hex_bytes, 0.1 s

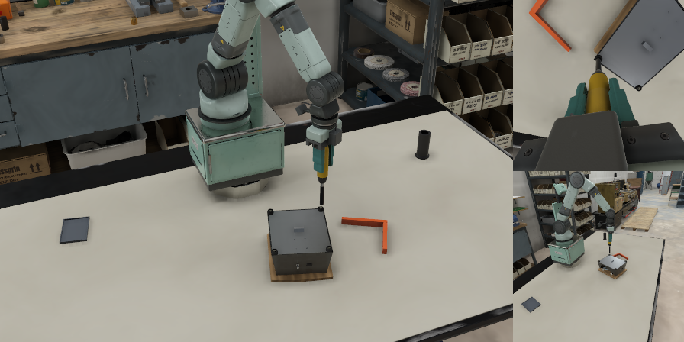R 147 954 1508, 0 100 0, -64 0 -76, 30. Camera 1198, -2 54 84, 100 3 0

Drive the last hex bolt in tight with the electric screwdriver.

7F180880F800800800FF2
